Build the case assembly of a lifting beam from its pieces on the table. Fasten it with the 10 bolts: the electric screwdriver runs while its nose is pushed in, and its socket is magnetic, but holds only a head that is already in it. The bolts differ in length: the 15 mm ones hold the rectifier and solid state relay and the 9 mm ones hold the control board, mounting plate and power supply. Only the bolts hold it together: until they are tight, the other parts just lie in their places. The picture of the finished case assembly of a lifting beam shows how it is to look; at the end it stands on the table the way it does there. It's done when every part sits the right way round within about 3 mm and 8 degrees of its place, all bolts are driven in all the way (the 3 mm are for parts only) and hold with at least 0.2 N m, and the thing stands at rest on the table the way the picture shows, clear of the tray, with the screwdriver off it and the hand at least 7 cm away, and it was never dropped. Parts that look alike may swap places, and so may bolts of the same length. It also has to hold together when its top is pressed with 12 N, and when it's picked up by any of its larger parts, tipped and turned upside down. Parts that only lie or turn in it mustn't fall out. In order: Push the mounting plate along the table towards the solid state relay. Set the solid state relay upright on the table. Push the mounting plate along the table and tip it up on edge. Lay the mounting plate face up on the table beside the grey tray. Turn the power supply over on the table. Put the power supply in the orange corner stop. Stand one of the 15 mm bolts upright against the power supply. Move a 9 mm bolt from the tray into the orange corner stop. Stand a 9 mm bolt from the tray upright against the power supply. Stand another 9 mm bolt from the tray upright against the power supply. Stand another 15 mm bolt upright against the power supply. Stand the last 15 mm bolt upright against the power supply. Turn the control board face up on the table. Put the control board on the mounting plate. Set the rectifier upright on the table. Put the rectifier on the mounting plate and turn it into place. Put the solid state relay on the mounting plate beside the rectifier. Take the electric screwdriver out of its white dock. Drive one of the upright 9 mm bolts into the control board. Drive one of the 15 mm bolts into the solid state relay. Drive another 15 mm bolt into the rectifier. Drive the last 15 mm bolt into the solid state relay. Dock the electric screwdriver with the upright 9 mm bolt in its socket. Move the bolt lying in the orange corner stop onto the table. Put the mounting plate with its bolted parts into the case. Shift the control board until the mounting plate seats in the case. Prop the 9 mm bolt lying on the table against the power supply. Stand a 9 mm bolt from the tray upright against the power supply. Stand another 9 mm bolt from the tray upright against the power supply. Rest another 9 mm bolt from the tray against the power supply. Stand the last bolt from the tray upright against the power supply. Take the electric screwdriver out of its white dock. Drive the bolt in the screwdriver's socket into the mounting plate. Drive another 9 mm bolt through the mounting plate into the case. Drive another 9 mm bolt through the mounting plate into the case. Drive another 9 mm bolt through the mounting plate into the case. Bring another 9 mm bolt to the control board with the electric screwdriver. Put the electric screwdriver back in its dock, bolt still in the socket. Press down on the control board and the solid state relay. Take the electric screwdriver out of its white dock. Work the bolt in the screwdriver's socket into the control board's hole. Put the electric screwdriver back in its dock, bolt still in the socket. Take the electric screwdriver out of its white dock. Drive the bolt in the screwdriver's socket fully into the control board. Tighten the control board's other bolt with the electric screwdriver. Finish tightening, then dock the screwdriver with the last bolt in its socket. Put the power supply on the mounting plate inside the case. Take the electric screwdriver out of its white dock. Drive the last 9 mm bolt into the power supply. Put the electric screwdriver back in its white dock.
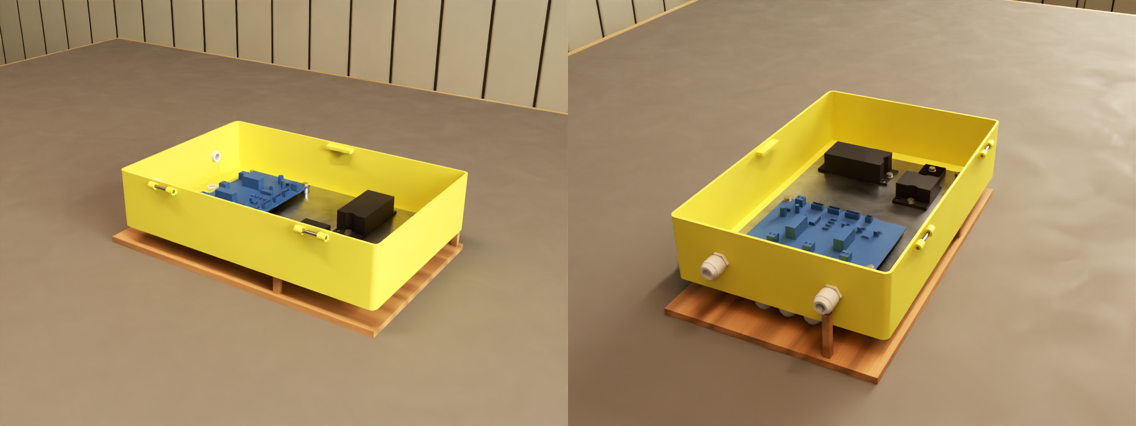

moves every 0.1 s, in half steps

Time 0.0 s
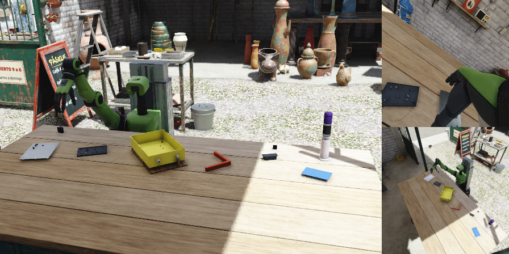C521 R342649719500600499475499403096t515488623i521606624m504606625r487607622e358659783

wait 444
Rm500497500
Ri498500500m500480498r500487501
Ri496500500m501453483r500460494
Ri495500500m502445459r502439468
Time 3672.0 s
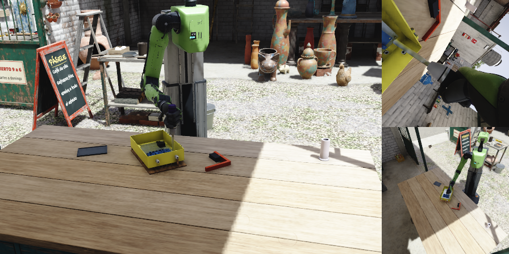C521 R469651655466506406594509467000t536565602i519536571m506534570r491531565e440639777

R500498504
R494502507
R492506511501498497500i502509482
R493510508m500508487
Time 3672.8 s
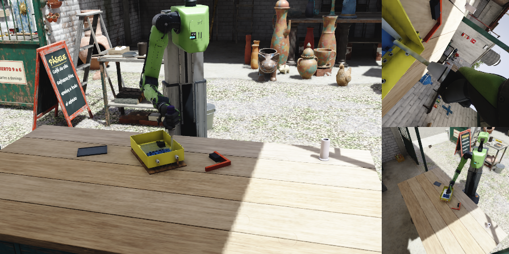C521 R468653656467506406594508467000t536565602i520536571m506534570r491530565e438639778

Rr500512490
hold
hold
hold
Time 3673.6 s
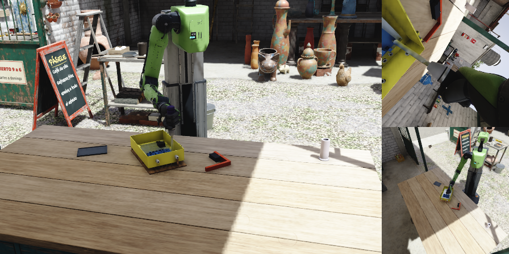C521 R468653656467506406594508467000t536565602i520536571m506534570r491530565e438639778

hold
hold
hold
Rm499508487
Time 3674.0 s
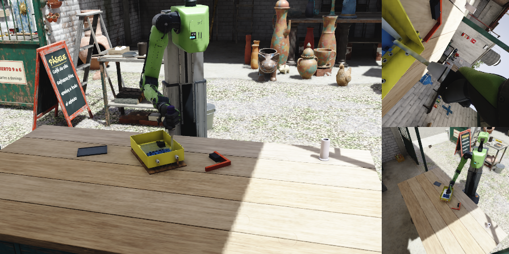C521 R468653656467506406594508467000t536565602i520536571m506534570r491530565e438639778

hold
hold
Rr498511490
hold
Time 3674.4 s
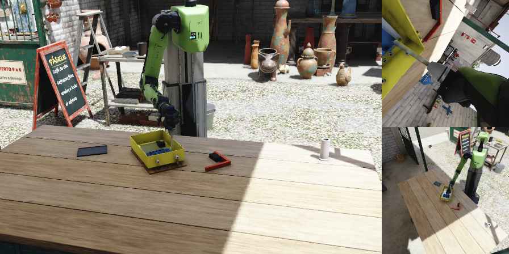C521 R468653656467506406594508467000t536565602i520536571m505534570r491530565e438639778

Ri503509481
Rm500508487
hold
hold
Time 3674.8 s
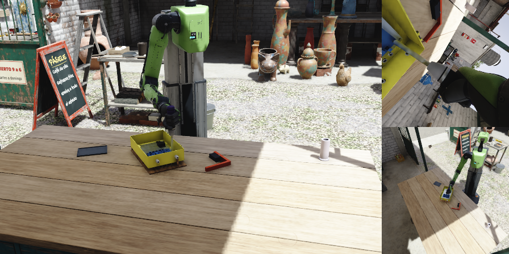C521 R468653656467506406594508467000t536565602i520536571m505534570r491530565e438639778

R501500502r499512491
Rm501509487
hold
hold
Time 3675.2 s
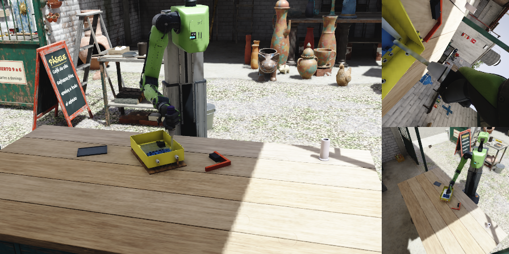C521 R468653656467506406594508467000t536565602i520536571m506535570r491530565e439639778

Ri502509481
Rr499511490
hold
hold
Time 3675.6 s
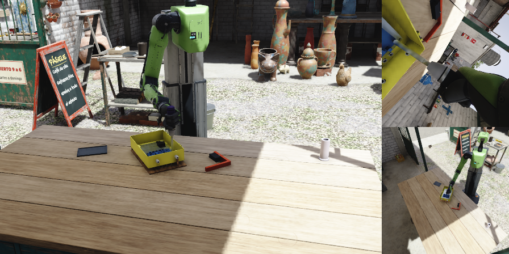C521 R468653656467506406594508467000t536565602i520536571m506534570r491530565e439639778

Rm500508487
hold
hold
hold
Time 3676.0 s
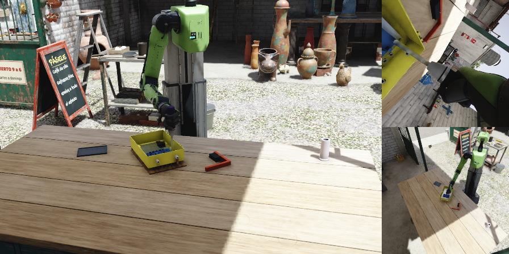C521 R468653656467506406594508467000t536565602i520536571m506534570r491530565e439639778

Rr500512490
hold
hold
hold
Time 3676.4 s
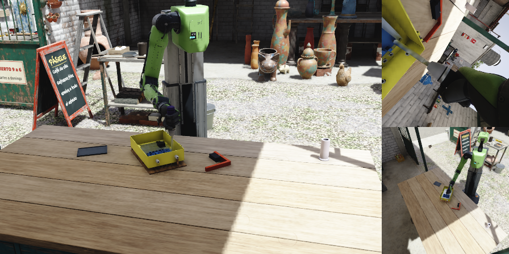C521 R468653656467506406594508467000t536565602i520536571m506534570r492530565e439639778

Rm499508487
Ri501509482
Rr499512490
hold
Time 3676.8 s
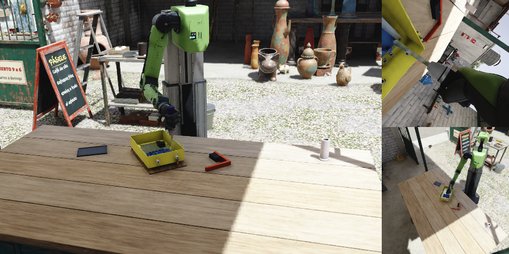C521 R468653656467506406594508467000t536565602i519536571m505534570r492530565e439639778

hold
hold
Rm500508487
Rr498511491
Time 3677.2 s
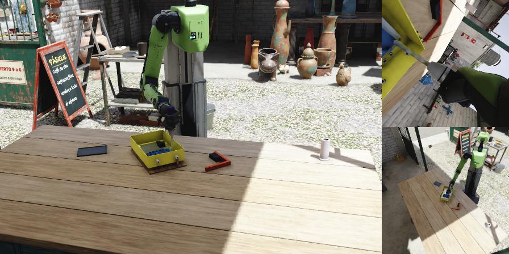C521 R468653656467506406594508467000t536565602i519536571m505534570r491530565e439639778

hold
hold
Ri502509481
hold
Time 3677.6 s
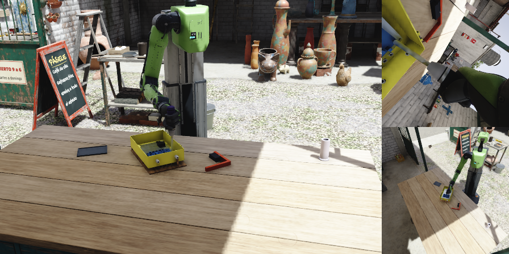C521 R468653656467506406594508467000t536565602i519536571m505534570r491530565e439639778

Rm501508487
hold
hold
hold
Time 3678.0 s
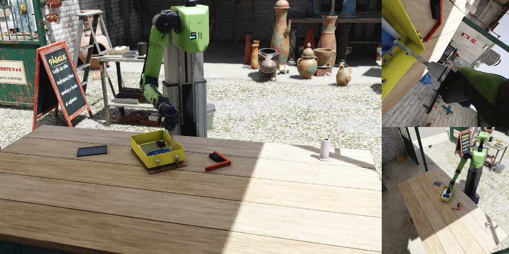C521 R468653656467506406594508467000t536565602i520536571m506534570r491530565e439639778

Rr500511490
hold
hold
hold
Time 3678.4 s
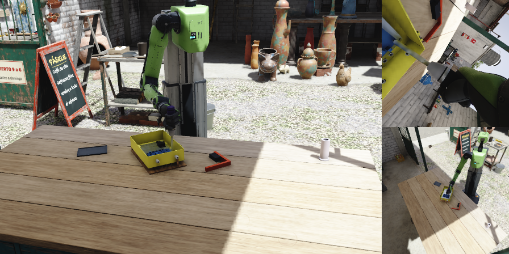C521 R468653656467506406594508467000t536565602i520536571m506534570r491530565e439639778

R500500504
R499500503
Rm500508487
R501500502
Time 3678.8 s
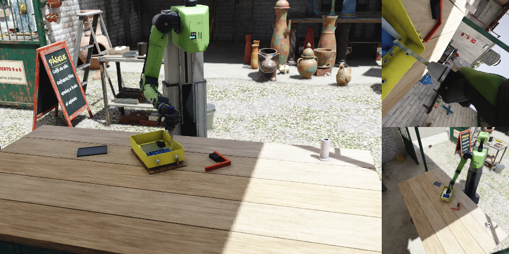C521 R468653656467506406594507467000t536565602i520536571m506534570r491530565e439639778

hold
hold
Ri503509482r499512490
hold
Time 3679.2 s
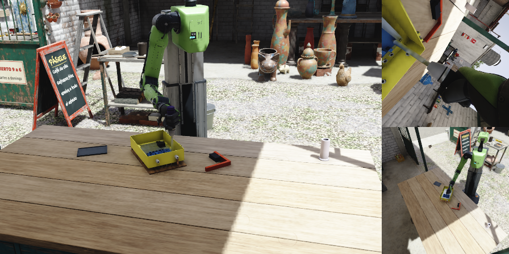C521 R468653656467506406594508467000t536565602i520536571m506534570r491530565e439639778

hold
hold
hold
hold
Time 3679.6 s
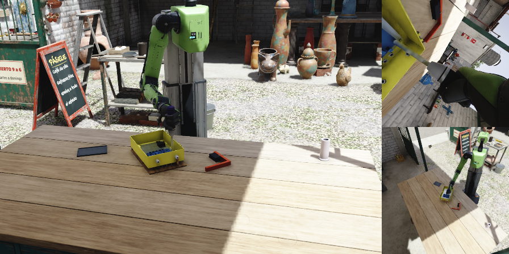C521 R468653656467506406594508467000t536565602i520536571m506534570r491530565e439639778

Ri502509482m499508487
Rr498512491
hold
hold
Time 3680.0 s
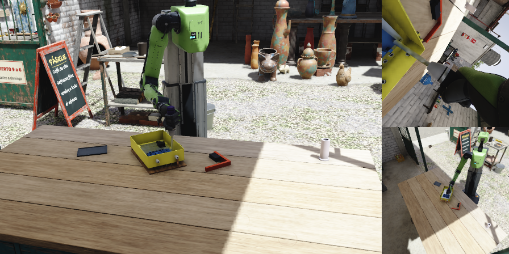C521 R468653656467506406594507467000t536565602i520536571m505534570r491530565e439639778

hold
hold
Rm500508487
hold
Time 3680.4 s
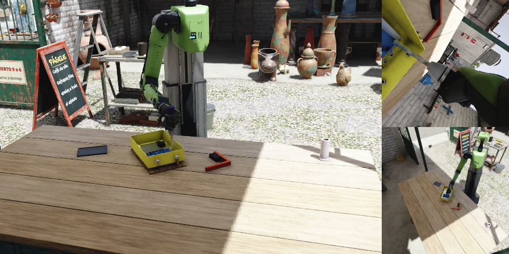C521 R468653656467506406594507467000t536565602i520536571m505534570r491531565e439639778

Rr499511490
hold
Rm501508487
hold
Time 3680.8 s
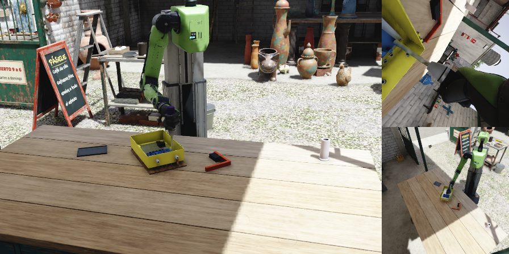C521 R468653656467506406594507467000t536565602i520536571m506534570r491530565e439639778

hold
hold
hold
hold
